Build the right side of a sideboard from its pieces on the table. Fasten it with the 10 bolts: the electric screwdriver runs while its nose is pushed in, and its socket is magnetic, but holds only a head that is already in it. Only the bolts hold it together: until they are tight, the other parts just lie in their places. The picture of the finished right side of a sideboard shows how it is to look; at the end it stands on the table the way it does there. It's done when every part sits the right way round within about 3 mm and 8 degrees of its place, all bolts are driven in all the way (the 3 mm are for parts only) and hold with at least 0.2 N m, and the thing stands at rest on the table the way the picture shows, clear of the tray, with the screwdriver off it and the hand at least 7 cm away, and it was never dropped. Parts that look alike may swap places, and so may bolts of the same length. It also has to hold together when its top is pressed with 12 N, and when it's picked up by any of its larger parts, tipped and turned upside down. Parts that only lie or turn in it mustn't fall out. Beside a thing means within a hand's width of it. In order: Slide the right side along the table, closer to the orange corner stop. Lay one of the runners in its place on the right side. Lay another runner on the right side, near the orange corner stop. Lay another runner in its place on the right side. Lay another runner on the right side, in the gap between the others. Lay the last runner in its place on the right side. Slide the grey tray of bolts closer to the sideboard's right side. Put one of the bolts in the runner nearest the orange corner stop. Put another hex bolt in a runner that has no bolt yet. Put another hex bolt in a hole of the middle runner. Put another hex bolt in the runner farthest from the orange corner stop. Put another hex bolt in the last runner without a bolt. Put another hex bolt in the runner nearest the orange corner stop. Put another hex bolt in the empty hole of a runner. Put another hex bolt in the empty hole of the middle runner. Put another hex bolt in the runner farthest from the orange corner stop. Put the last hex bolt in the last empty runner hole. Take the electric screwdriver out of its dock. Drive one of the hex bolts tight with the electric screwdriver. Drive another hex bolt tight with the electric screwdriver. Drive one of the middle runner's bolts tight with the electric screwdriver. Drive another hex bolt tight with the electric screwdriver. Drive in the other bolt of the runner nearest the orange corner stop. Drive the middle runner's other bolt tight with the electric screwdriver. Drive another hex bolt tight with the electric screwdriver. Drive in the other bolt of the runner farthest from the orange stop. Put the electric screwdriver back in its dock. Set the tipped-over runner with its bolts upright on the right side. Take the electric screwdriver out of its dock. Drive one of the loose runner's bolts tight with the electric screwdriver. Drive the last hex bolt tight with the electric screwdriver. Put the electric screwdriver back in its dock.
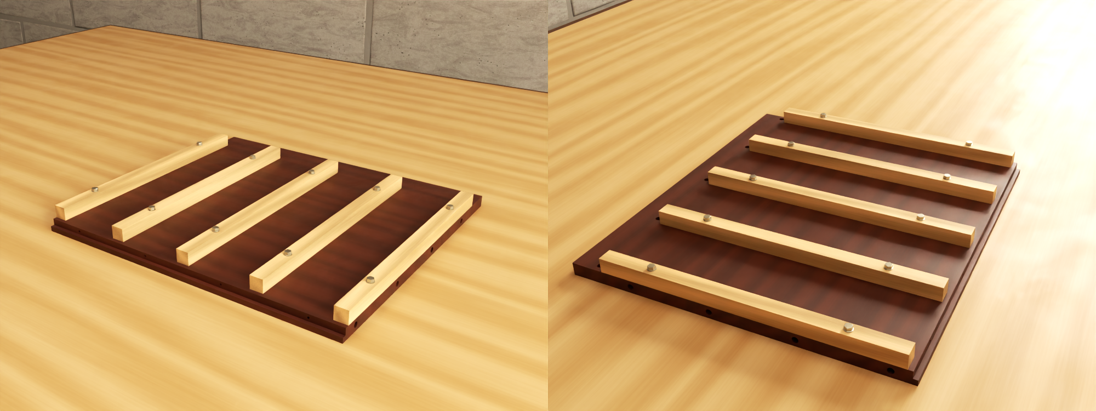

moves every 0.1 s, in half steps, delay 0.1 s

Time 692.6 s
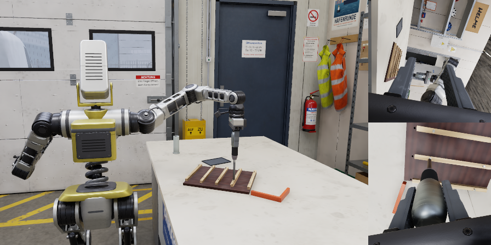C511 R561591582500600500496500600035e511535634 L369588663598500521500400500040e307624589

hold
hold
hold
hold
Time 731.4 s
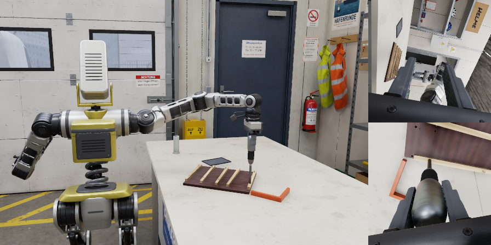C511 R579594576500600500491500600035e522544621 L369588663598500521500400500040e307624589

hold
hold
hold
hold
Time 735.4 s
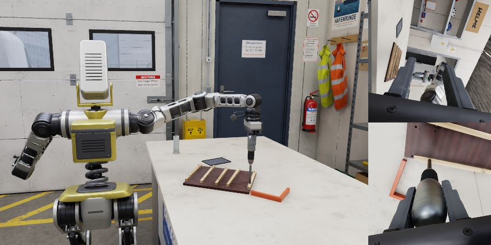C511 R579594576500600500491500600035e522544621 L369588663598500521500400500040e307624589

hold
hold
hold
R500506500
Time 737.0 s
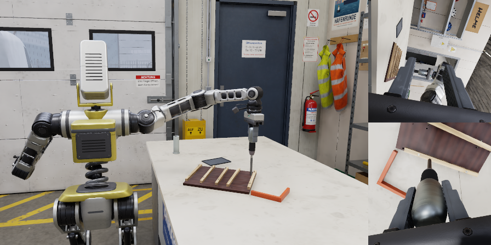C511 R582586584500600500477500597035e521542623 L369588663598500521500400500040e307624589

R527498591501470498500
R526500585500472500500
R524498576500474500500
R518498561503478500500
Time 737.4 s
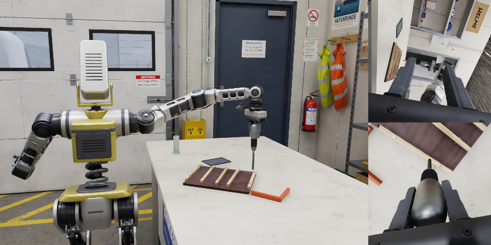C511 R588586606500600499453501588035e520542625 L369588663598500521500400500040e307624589

R512498543503486500500
R507498526500492500500
hold
hold
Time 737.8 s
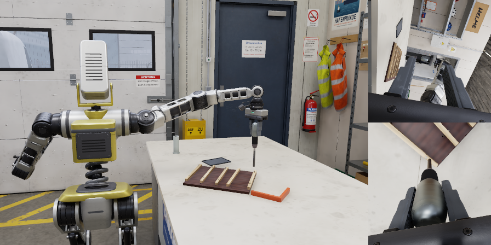C511 R592586616500600500443500582035e521543624 L369588663598500521500400500040e307624589

hold
hold
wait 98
R501502496
R501506493
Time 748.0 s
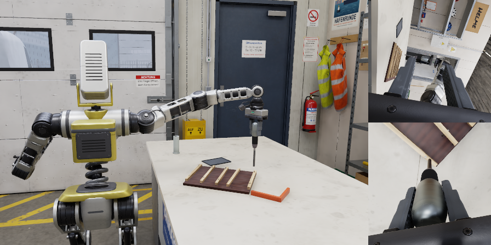C511 R592586616500600500443500582035e521543624 L369588663598500521500400500040e307624589

R499506492
R499504492
R500496500
hold
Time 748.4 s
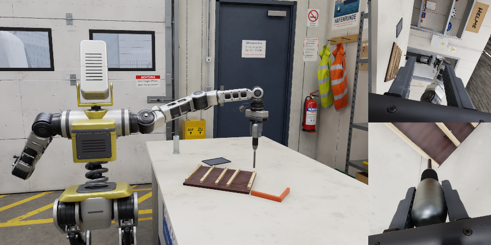C511 R592588614500600500443500582035e521544624 L369588663598500521500400500040e307624589

hold
hold
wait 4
R498500499
R499502494
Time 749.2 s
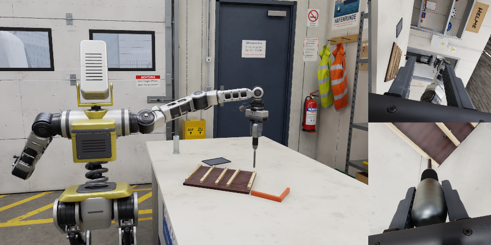C511 R592587615500600500443500582035e521543624 L369588663598500521500400500040e307624589

R499504492
R499506492
R498506493
R498506496
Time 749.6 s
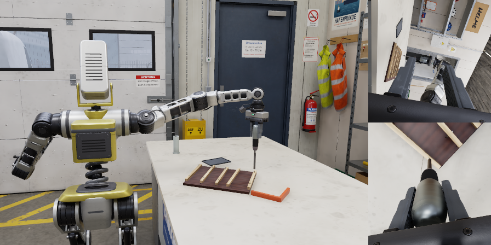C511 R592589613500600500443500582035e521544624 L369588663598500521500400500040e307624589

R500506500
R500504500
R500502500
R500502500
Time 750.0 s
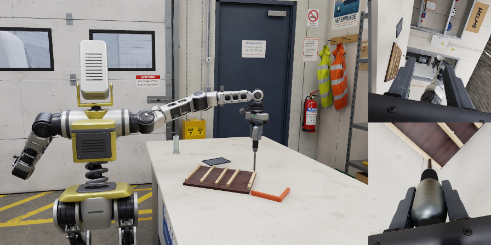C511 R592590613500600500443500582035e521544625 L369588663598500521500400500040e307624589

hold
R498502499
hold
R499500502
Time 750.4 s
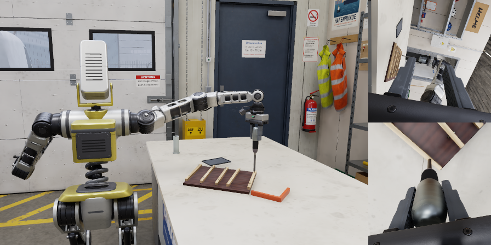C511 R592591613500600500443500582035e521545625 L369588663598500521500400500040e307624589

R499502502
R500504500
R500498500
hold
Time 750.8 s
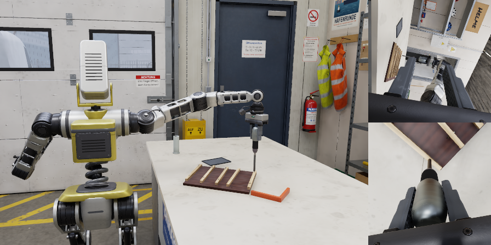C511 R592591613500600499443501582035e521545625 L369588663598500521500400500040e307624589

hold
hold
hold
hold
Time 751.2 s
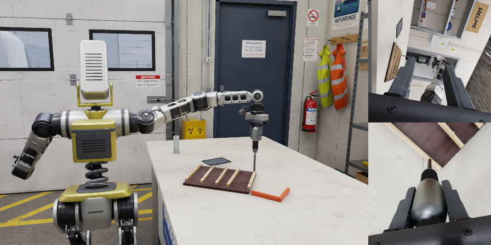C511 R592591613500600500443500582035e521545625 L369588663598500521500400500040e307624589

hold
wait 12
R500502500
R500504500
R500508500
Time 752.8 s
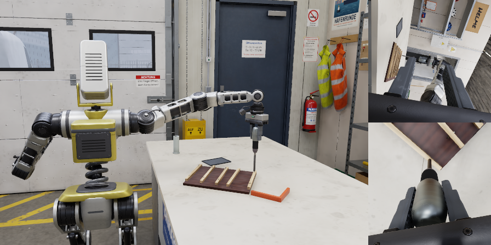C511 R592591613500600499443500582035e521545625 L369588663598500521500400500040e307624589

hold
R500508500
hold
R501508498502500501500
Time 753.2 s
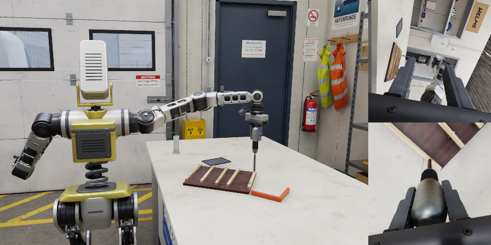C511 R592592613500600499442501582035e521545625 L369588663598500521500400500040e307624589

R500508500
R500508500
R500508500
R500510500
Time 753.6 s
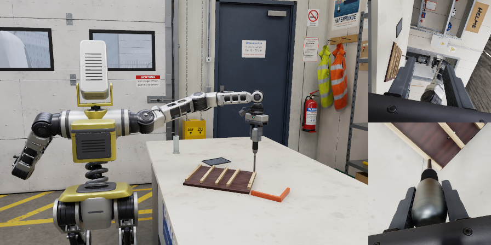C511 R592592613500600499442501582035e521545625 L369588663598500521500400500040e307624589

R500510500
hold
hold
hold
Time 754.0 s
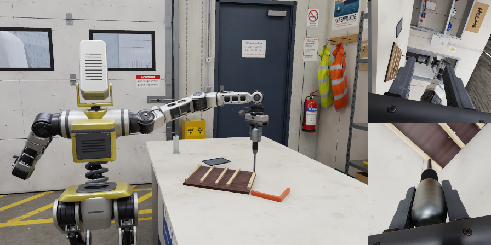C511 R592593613501600499442501582035e521545626 L369588663598500521500400500040e307624589

hold
hold
R500510500
hold
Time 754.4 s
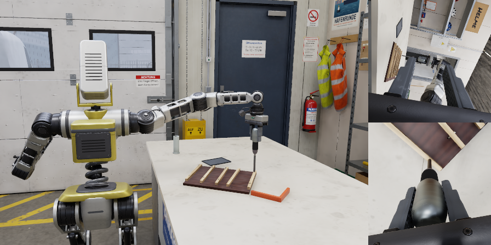C511 R592593613501600499442501582035e521545626 L369588663598500521500400500040e307624589

hold
R500510500
hold
hold
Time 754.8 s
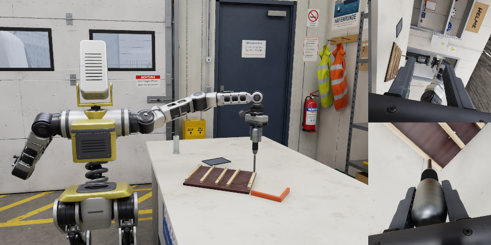C511 R592593613501600499442501582035e521545626 L369588663598500521500400500040e307624589

R501510498
R501512498
hold
hold
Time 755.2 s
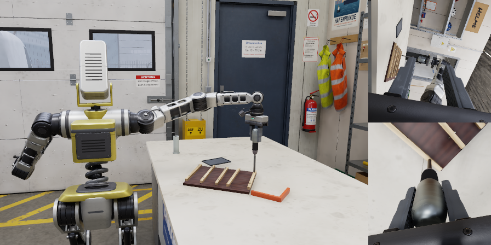C511 R592593613501600499442501582035e521545626 L369588663598500521500400500040e307624589

R500512500
hold
hold
hold
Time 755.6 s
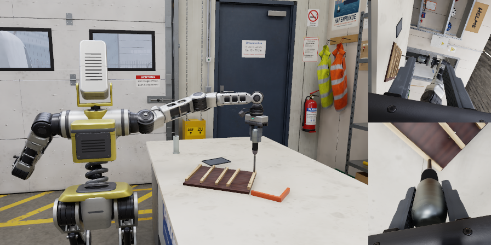C511 R591594613501600499442501582035e521545626 L369588663598500521500400500040e307624589

hold
R500512500
hold
hold
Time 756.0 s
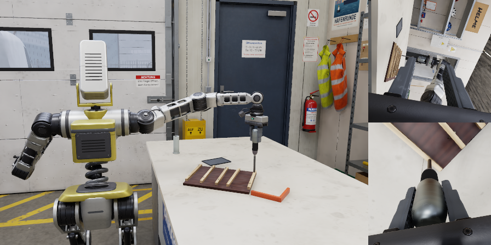C511 R591594613501600499442501582035e521545626 L369588663598500521500400500040e307624589

hold
R501512498
hold
hold
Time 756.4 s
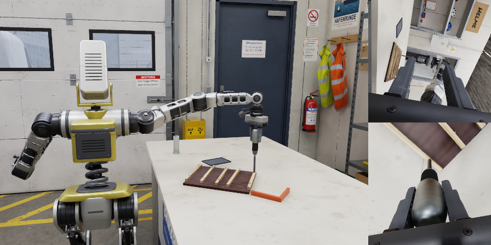C511 R591594613501600499442501582035e521545626 L369588663598500521500400500040e307624589

R500512500
hold
hold
hold
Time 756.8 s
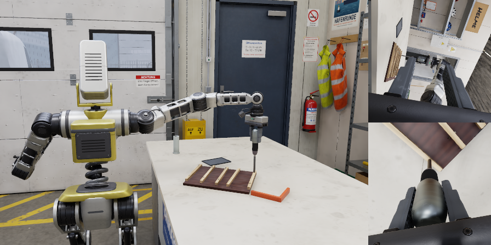C511 R591594613501600499442501582035e521545626 L369588663598500521500400500040e307624589

R500512500
hold
hold
hold
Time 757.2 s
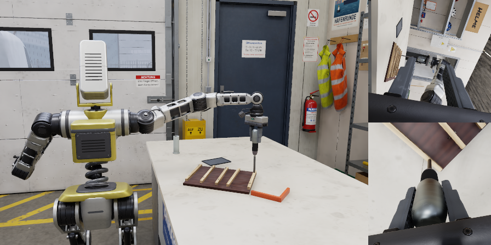C511 R591594613501600499442501582035e520546626 L369588663598500521500400500040e307624589

hold
hold
hold
hold
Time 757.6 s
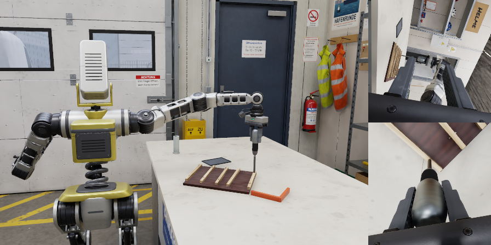C511 R591594613501600499442501581035e521546626 L369588663598500521500400500040e307624589

hold
hold
hold
hold
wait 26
